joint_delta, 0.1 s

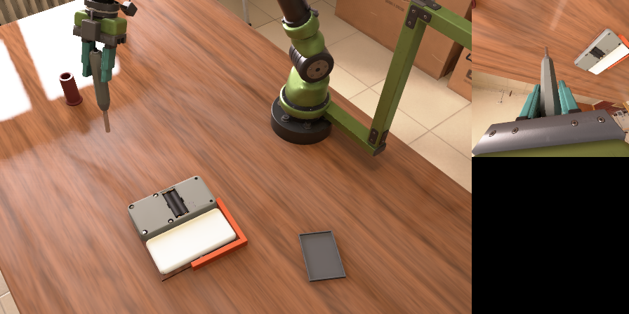R joints 21 19 -14 83 6 80 -100, 455 -184 270, 39 20 -90, -56 83 -5, 34. Camera 687 625 912, -39 -52 -76, -80 59 0

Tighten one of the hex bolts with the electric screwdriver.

R479495530504478530457490
